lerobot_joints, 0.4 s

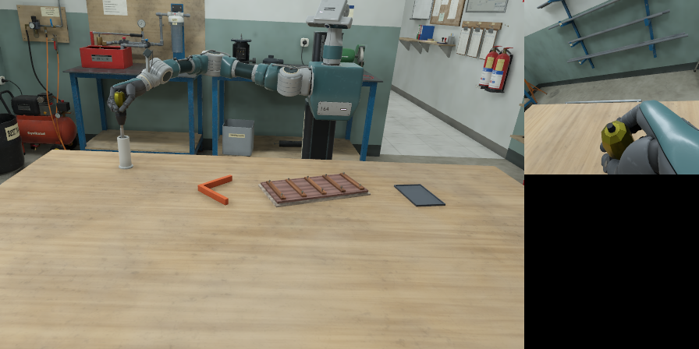R joints 69 112 -71 85 71 -31 98, 412 -748 212, 82 3 -57, 3 -100 -1, 0, tips 13 37 122, 22 51 124, 7 51 123, -10 42 57, -22 41 52. Torso joints 526. Base. Camera 1684 -306 527, -92 2 -38, 1 100 4
{"j1.pos": 68.7, "j2.pos": 111.8, "j3.pos": -70.7, "j4.pos": 84.8, "j5.pos": 71.3, "j6.pos": -30.9, "j7.pos": 98.0, "grip.pos": 0, "thumb_x.pos": 13.2, "thumb_y.pos": 37.3, "thumb_z.pos": 121.8, "index_x.pos": 21.9, "index_y.pos": 51.4, "index_z.pos": 123.9, "middle_x.pos": 6.9, "middle_y.pos": 51.0, "middle_z.pos": 123.4, "ring_x.pos": -9.9, "ring_y.pos": 42.4, "ring_z.pos": 56.8, "little_x.pos": -21.6, "little_y.pos": 41.2, "little_z.pos": 51.6, "t1.pos": 525.6, "forward.pos": 0.0, "left.pos": 0.0, "turn_left.pos": 0.0}

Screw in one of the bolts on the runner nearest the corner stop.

{"j1.pos": 68.2, "j2.pos": 110.3, "j3.pos": -58.1, "j4.pos": 81.1, "j5.pos": 76.5, "j6.pos": -42.1, "j7.pos": 88.7, "grip.pos": 0, "thumb_x.pos": 19.8, "thumb_y.pos": 72.0, "thumb_z.pos": 104.1, "index_x.pos": 19.1, "index_y.pos": 33.1, "index_z.pos": 115.1, "middle_x.pos": 4.5, "middle_y.pos": 36.9, "middle_z.pos": 114.7, "ring_x.pos": -10.0, "ring_y.pos": 42.4, "ring_z.pos": 56.6, "little_x.pos": -21.2, "little_y.pos": 41.3, "little_z.pos": 51.3, "t1.pos": 525.7, "forward.pos": 0.0, "left.pos": 0.0, "turn_left.pos": 0.0}
